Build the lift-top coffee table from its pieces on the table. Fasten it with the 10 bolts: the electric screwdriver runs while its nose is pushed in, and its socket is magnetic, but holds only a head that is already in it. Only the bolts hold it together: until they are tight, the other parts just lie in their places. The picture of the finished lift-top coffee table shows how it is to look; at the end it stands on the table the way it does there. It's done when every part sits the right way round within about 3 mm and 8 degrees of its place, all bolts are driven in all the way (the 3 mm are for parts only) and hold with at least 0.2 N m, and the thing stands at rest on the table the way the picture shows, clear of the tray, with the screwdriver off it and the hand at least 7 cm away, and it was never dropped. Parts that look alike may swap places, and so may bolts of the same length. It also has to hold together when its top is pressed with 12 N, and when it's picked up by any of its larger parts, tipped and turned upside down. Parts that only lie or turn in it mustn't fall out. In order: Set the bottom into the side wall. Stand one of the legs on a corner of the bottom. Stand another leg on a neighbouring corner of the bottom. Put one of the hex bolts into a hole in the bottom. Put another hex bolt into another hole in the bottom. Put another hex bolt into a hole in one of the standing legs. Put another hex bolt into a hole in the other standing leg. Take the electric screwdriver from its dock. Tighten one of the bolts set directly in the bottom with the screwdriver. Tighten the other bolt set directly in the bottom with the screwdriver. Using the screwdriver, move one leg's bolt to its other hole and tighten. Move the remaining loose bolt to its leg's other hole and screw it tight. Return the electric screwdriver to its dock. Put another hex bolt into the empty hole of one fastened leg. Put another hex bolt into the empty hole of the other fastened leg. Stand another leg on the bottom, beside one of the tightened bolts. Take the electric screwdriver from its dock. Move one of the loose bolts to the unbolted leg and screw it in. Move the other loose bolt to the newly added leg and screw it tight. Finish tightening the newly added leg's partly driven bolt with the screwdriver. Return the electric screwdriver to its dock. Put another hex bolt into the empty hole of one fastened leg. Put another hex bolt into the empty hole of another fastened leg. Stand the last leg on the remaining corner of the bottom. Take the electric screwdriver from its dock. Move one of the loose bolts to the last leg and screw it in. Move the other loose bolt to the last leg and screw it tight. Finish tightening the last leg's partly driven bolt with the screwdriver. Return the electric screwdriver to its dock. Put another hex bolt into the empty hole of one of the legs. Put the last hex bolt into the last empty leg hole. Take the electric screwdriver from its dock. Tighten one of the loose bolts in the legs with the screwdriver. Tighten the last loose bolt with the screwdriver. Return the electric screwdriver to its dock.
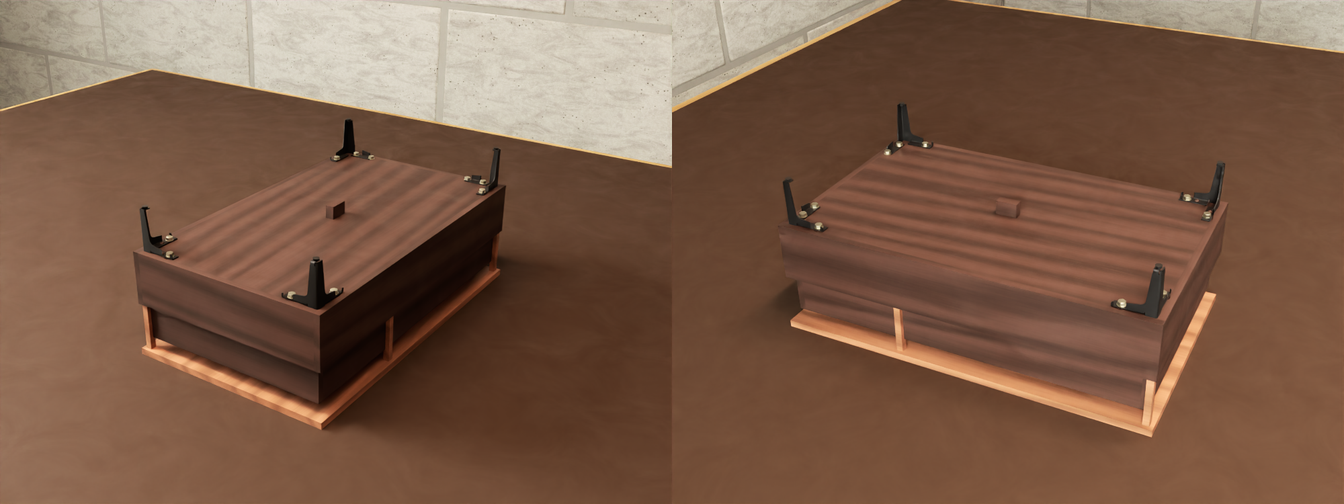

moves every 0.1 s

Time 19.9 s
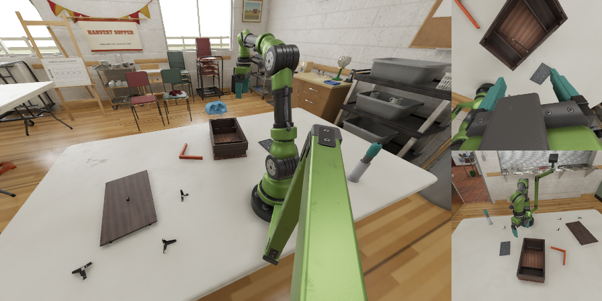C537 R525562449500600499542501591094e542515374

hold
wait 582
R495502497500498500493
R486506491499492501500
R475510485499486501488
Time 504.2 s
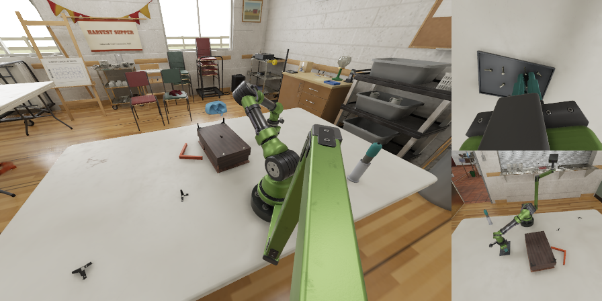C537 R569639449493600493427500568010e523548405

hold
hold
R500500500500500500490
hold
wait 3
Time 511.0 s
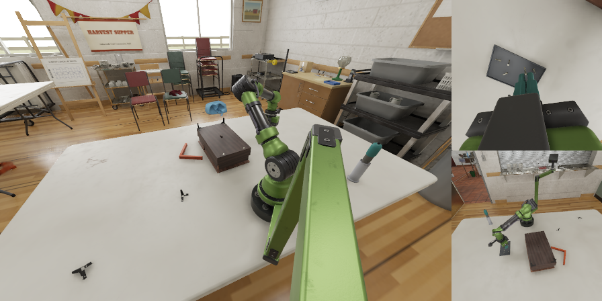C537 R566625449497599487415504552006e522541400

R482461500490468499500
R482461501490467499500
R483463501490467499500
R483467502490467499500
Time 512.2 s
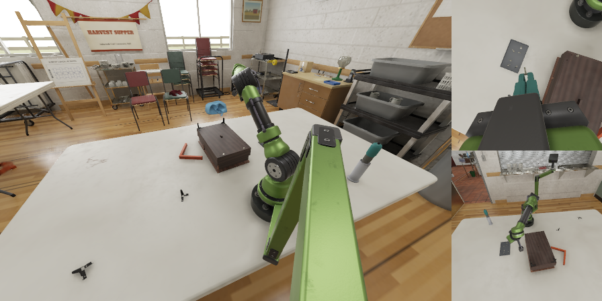C537 R543586451543584467447493416006e520534393

R483483502485469500500
R482483502485469500500
R482483503485468500500
R482485502484468499500
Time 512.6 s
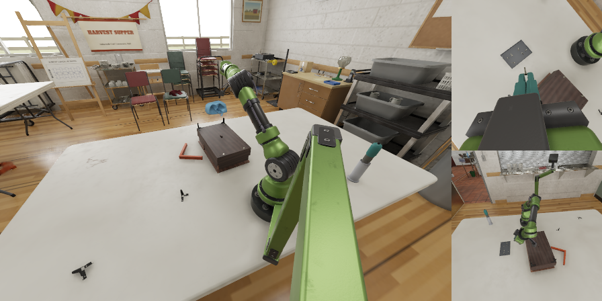C537 R535579452557577472490473404006e517535392

R482487502484469499500
R482489502484470498500
R482490502483470497500
R482490502483470497500
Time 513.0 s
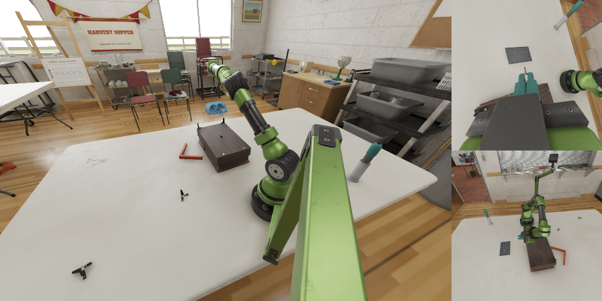C537 R527574453570569483530450419006e512536389

R482490503483470497500
R482491503483470496500
R481493503483471494500
R480495503482471493500
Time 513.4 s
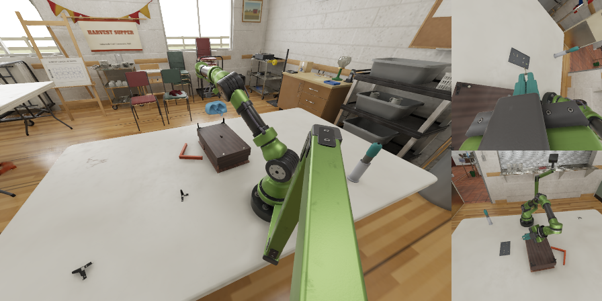C537 R519570454579562500555430454006e508536385

R480497503482471493500
R480497503483471492500
R480498503483472492500
R479499503483472491500
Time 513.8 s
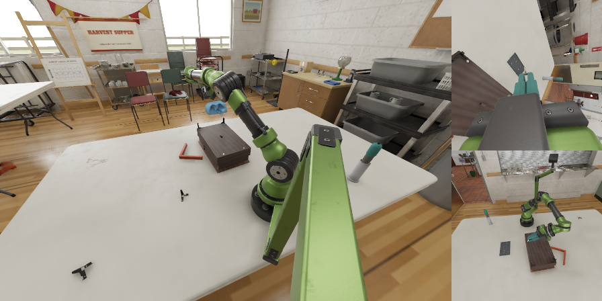C537 R511569456582555519556417500006e505534379

R479501502483472490500
R478502502484472488500
R478503502484472487500
R477503502484472486500
